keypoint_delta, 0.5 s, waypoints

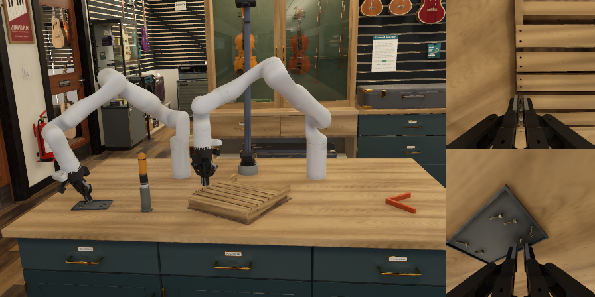R -600 599 1660, 23 93 27, -77 0 64, 10. L -95 539 1635, 1 100 0, 78 -1 -62, 6. Camera 633, -1 24 97, 100 4 0

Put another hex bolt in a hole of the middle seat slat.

R500503500492501506507501493 L499502498496500504504500498
